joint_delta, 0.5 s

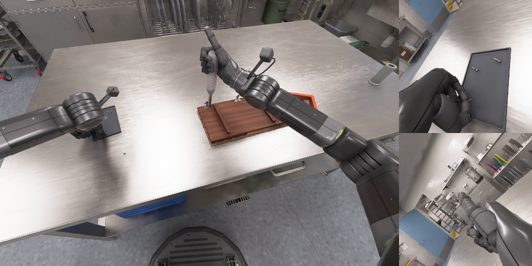R joints 66 39 -60 98 38 -3 112, 608 -14 235, 8 100 6, 99 -9 14, 0, tips 66 95 80, 22 35 67, 5 31 60, -11 28 57, -27 37 70. L joints 84 55 -87 108 -136 97 -65, 518 334 -1, 3 -2 -100, -49 -87 0, 0, tips 17 -38 106, 19 -52 108, 6 -43 75, -10 -40 66, -21 -39 60. Torso joints 179. Base. Camera 156 -5 490, 58 -5 -81, -6 -100 1

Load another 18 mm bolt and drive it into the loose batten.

R487495508496497505499500t498501500i500502495m500505496r499503495l500500496 L500498500498500500500501t500500499i500502499m500500497r500500498l500500498 B500500500
